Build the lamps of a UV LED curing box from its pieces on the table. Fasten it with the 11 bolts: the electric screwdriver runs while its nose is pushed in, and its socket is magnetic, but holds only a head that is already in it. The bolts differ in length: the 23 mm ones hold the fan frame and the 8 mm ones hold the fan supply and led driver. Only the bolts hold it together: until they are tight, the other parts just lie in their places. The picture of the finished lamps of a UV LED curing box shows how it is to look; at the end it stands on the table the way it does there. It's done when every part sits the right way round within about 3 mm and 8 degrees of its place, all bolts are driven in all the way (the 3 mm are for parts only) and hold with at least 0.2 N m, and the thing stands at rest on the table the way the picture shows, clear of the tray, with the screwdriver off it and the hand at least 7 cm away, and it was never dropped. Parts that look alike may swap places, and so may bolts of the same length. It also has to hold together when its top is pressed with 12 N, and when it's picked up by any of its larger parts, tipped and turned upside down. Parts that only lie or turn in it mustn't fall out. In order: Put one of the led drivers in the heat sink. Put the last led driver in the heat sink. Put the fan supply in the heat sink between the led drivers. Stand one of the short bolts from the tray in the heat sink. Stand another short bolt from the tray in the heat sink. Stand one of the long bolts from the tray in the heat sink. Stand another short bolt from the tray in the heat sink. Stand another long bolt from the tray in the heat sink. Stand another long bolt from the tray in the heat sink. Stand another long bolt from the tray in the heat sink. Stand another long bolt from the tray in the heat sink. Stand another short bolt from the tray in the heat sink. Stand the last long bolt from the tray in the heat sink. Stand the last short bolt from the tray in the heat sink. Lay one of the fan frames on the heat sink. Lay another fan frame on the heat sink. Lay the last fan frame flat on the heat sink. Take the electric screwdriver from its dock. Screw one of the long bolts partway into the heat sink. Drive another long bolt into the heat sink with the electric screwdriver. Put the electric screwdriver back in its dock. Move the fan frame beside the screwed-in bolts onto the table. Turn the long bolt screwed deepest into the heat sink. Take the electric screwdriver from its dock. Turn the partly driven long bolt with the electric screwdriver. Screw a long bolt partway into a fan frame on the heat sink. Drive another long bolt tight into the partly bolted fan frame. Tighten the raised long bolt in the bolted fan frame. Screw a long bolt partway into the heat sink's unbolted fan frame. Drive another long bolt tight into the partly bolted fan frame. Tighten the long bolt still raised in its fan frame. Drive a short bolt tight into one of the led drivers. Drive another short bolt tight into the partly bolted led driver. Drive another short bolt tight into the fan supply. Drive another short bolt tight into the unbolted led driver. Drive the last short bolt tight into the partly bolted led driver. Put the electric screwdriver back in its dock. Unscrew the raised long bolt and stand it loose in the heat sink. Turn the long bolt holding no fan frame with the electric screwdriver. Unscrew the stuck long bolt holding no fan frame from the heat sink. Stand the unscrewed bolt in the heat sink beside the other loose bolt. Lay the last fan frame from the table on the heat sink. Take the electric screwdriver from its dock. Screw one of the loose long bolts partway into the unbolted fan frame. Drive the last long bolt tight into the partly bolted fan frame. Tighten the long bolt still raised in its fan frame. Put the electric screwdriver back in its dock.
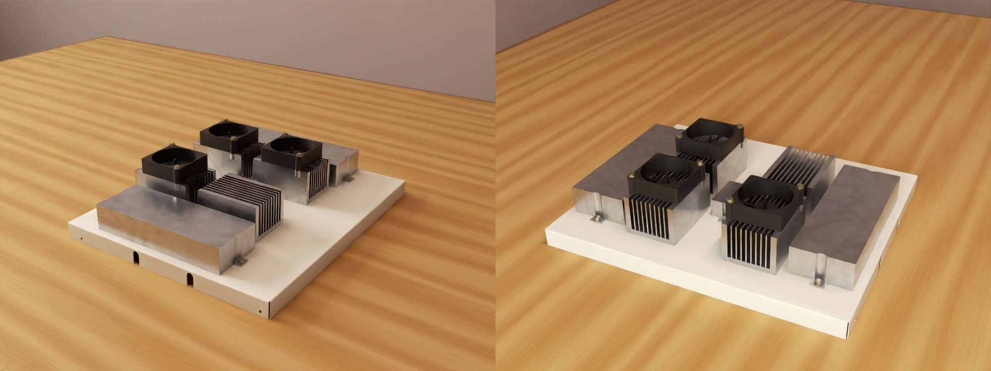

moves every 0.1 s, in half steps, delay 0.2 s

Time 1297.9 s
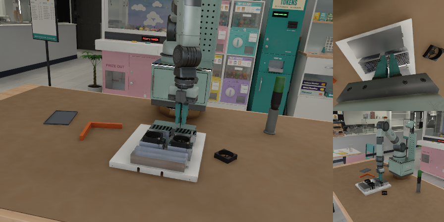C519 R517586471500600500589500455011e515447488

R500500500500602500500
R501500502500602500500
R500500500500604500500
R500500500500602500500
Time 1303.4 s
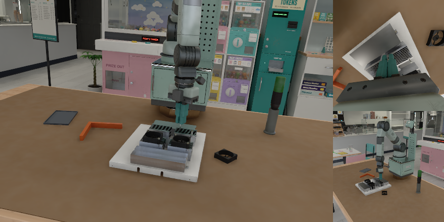C519 R517585471500600500591500458006e513447488

R500500500500396500500
R500500500500396500500
R499500498500396500500
R500500500500398500500
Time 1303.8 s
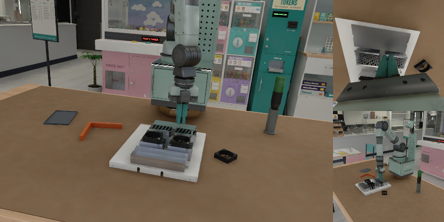C519 R517585471500600500595500530006e507447488

R498500501500398500500
R498500501498398501500
R499500503500398500500
R499500503501398502500
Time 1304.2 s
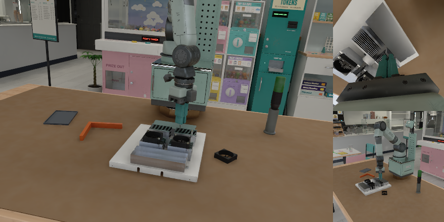C519 R517585471500600500550500587006e501448488

R499500503501398502500
R498500501500396500500
R498500501500396500500
R498500501500396500500
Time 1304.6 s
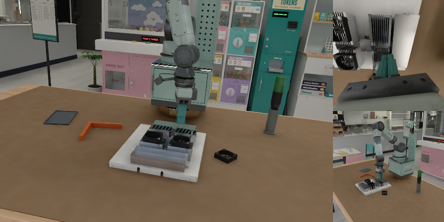C519 R517585471500600500479500598006e493450488

R500500500500398500500
R500500500500396500500
R498500501500396500500
R498500501500404500500
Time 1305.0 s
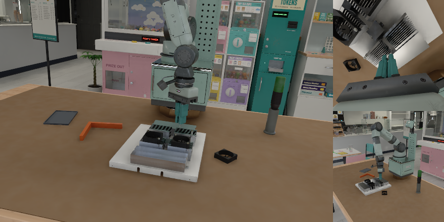C519 R517585471500600500418500558006e487453488

R498500501501418502500
R498500501501428502500
R498500501500436500500
R499500503500450500500
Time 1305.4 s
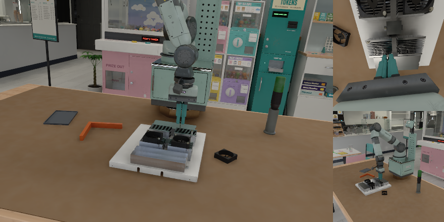C519 R517585470500600500400499497006e483454488

R499500503501474502500e490506500
hold
hold
hold
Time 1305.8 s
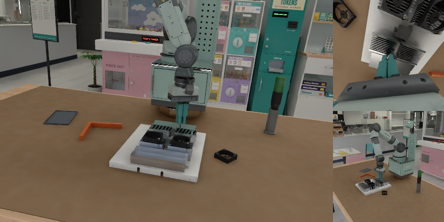C519 R517585470499600500405499468006e481455489

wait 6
R498500501
R498498501
hold
R501496502
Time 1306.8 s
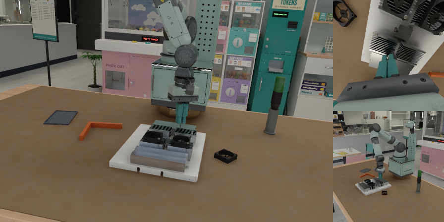C519 R517585470500600500405500468006e481455489

hold
hold
hold
hold
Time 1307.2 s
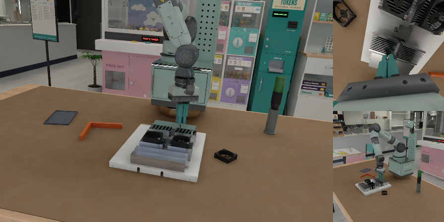C519 R517585470499600500405499468006e481455488

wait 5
R498498501
R498502501500500500515
R498502501500500500505
hold
hold
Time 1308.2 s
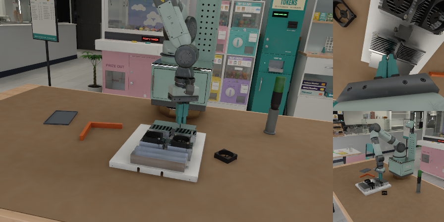C519 R517585470499600500405499468006e481455489

hold
R500500500500512500500
R500500500500528500500
R500500500500546500500
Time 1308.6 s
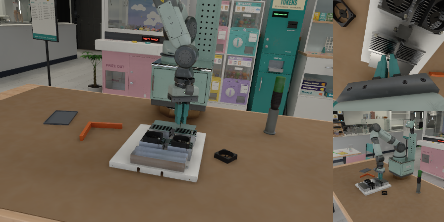C519 R517585471499600500404499471011e481455488

R500500500500560500500
R500500500500578500500
R501500502500594500500
R501500502500600500500
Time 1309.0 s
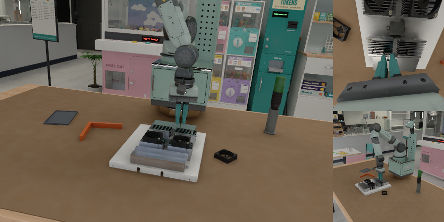C519 R517586471499600500401499513011e484454488

R500498500500602500500
R500498500500604500500
R500498500500602500500
R500500500500604500500e526490499
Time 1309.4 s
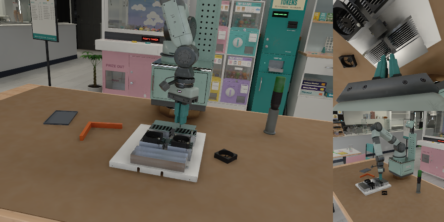C519 R517585471500600500435500576011e490451488

R500500500500606500500
R500500500500602500500
R500500500500602500500
R500500500500604500500
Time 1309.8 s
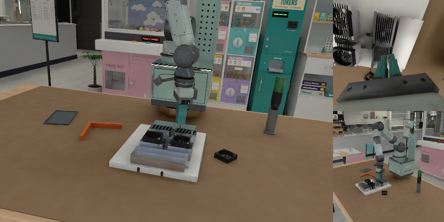C519 R517585471500600500502500600011e496449488

R500500500500604500500
R500500500500602500500
R500500500500604500500
R500500500500604500500
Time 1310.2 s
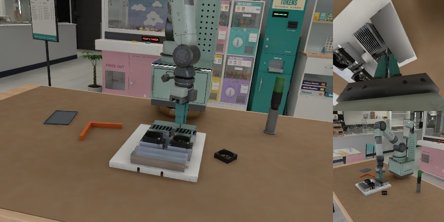C519 R517585471500600500569500572011e505448488

R500500500500602500500
R500500500500602500500
R500500500500602500500
R500500500500600500500
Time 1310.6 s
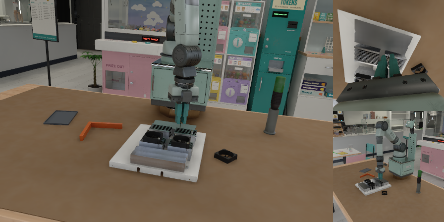C519 R517585471500600500600500505011e511447488

R500500500500602500500
R500500500500602500500
R499500498500602500500
R500500500500602500500
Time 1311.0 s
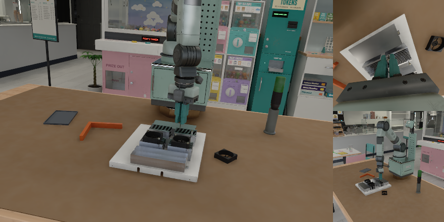C519 R517585471500600500578500437011e514447488

R500500500500604500500
R501502502500600500500
R500502500500602500500
R500500500500600500500
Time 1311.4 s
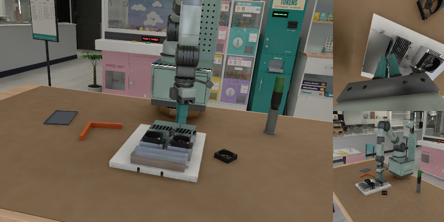C519 R517585471500600500515500401011e517447488

R500500500500600500500
R500500500500602500500
R500500500500600500500
R500500500500588500500e506500501
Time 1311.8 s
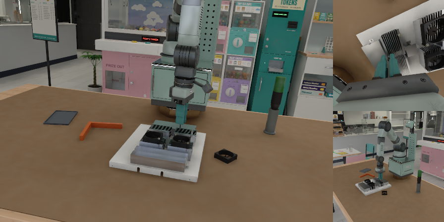C519 R517585471500600501444501417011e521447488

R500500500500578500500
R500500500498568501500
R500500500498558501500
R500500500500536500500
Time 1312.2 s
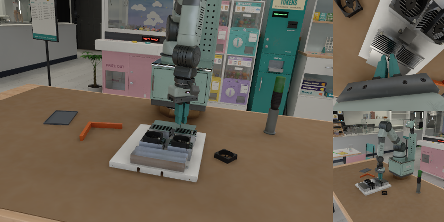C519 R517585471500600500408500461011e522447488

R500500500500514500500
R500500500500502500500
hold
hold
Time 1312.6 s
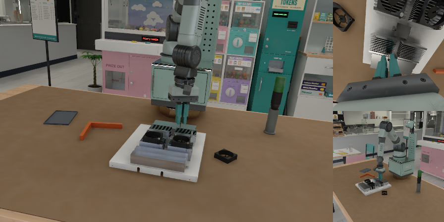C519 R517585471500600500403500477011e523447488

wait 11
R500500500500500500489
hold
hold
hold
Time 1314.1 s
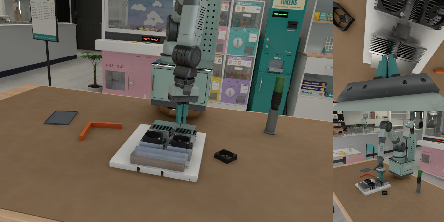C519 R517585471500600500403500477006e523447488

hold
R500500500500492500500
R500500500500478500500
R500500500500460500500
R500500500500444500500
R500500500500426500500
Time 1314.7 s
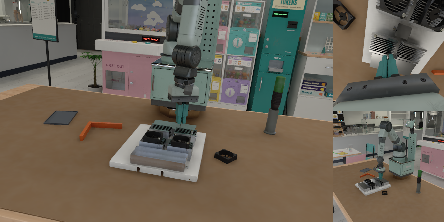C519 R517585471500600500406500467006e522447488

R500500500500412500500
R500500500500402500500
R499500498500398500500
R499500498500396500500
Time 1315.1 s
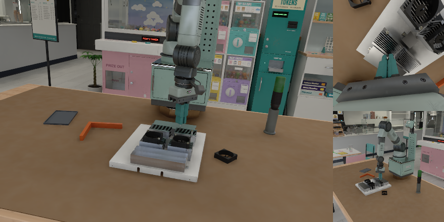C519 R517585471500600500437500422006e520447488

R499498498500396500500
R499498498500398500500
R499498498500398500500
R499498498500396500500
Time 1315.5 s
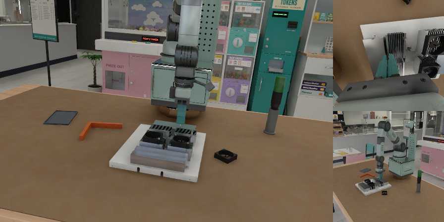C519 R517585471500600500506500400006e517447488

R499498498500398500500
R499498498500398500500
R497498499498400501500
R498498501498398501500
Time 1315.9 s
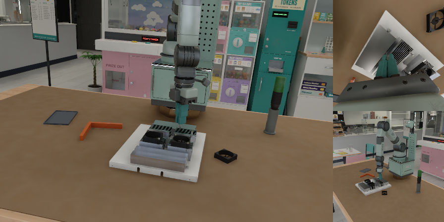C519 R517585471500600501572500431006e514447488

R498498501500398500500
R500498500500398500500e474502501
R500500500500400500500
R501502502500396500500
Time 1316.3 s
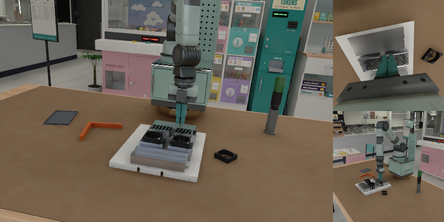C519 R517585471500600500600500497006e510447488

R503502501500396500500
R501500502500396500500
R498500501500398500500
R498502501500398500500
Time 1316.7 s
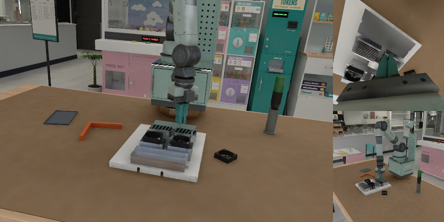C519 R517585471500600500575500566006e505448488

R500502500500398500500
R502502499500398500500
R500502500500398500500
R500500500500400500500
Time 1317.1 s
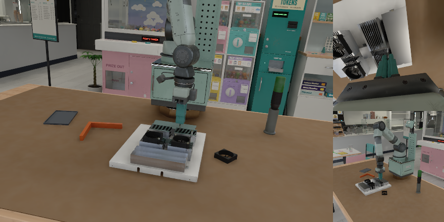C519 R517585471500600500511500599006e496449488

R500500500500400500500e460514501
R500500500500398500500
R500500500500396500500
R500500500500396500500
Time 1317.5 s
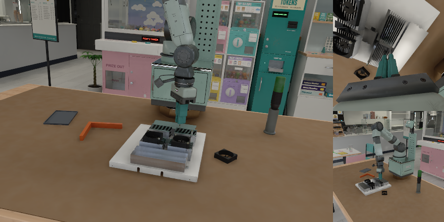C519 R517585471500600500442500582006e489452488

R500500500500398500500
R500500500500406500500
R500502500500418500500
R500500500500432500500
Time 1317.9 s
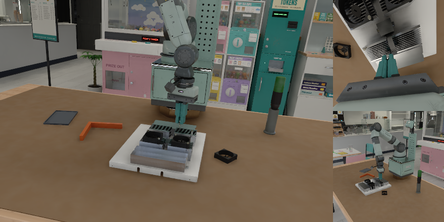C519 R517585471499600500402499521006e484454488

R500500500500436500500
R500500500500454500500e484508501
R500500500500480500500
R500500500500494500500
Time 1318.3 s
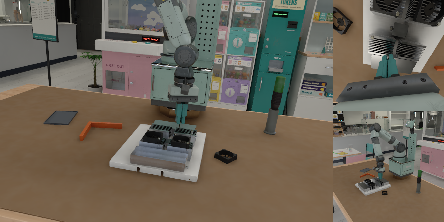C519 R517585471499600500404499473006e481455489

hold
hold
hold
hold
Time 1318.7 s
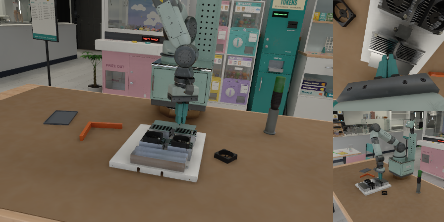C519 R517585471499600500405499468006e480456489

hold
hold
hold
hold
R500498500
R500496500
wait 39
R500498500
R500494500
R500494500
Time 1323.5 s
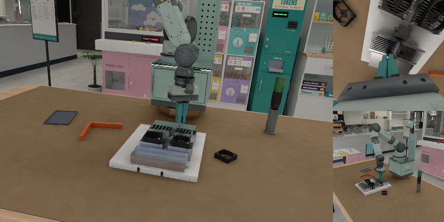C519 R517585471499600500405499468006e480455489

R500494500
R496494498500518500500
R489494498500546500500
R483496497500568500500
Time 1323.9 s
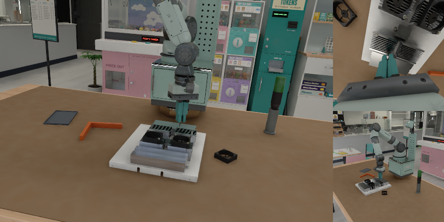C519 R517583471499600500405499469006e480454490

R482496498500572500500
R482496498500574500500
R484496499500572500500
R484498499500572500500
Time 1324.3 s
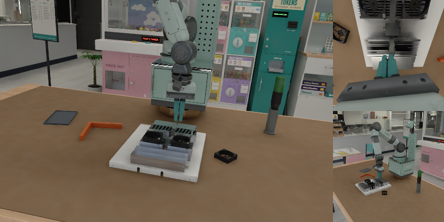C519 R513582470499600500401499515006e482451492

R484498499500572500500
R483500497500574500500
R483500497500574500500
R483502497500574500500
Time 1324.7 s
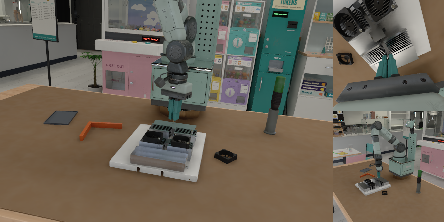C519 R510582470500600500422500562006e484449493

R483504497500572500500
R483506497500572500500
R483506497500574500500
R482506498500572500500
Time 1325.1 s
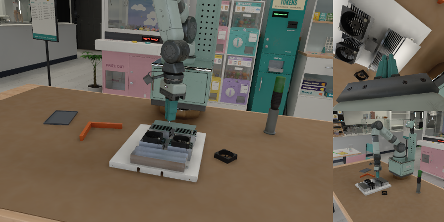C519 R507583469500600500465500594006e488448492

R482506498500572500500
R487506499500552500500
R494502499500526500500
hold
